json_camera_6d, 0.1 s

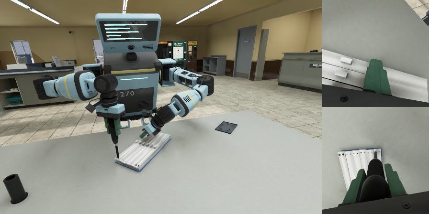R -202 106 675, 5 95 31, -93 -7 36, 34. L -103 160 877, -62 59 52, 42 -30 85, 0. Base. Camera 474, -4 -95 -32
{"right": {"position": [-0.202, 0.106, 0.675], "rotation": [-0.360, 0.307, -0.881, -0.932, -0.070, 0.356], "gripper": 0.034}, "left": {"position": [-0.103, 0.160, 0.877], "rotation": [-0.661, -0.748, 0.063, 0.425, -0.304, 0.853], "gripper": 0.000}, "base": [0.000, 0.000, 0.000]}

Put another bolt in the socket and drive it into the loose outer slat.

{"right": {"position": [-0.205, 0.105, 0.676], "rotation": [-0.360, 0.312, -0.879, -0.932, -0.068, 0.357], "gripper": 0.000}, "left": {"position": [-0.104, 0.160, 0.877], "rotation": [-0.661, -0.748, 0.063, 0.425, -0.303, 0.853], "gripper": 0.000}, "base": [0.000, 0.000, 0.000]}
